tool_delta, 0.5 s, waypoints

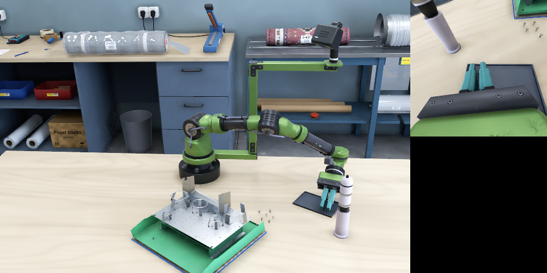R 387 886 1281, -39 50 -77, -89 0 45, 11. Camera 907, -2 42 91, 100 4 0

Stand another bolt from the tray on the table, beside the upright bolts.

R500500500500500500489
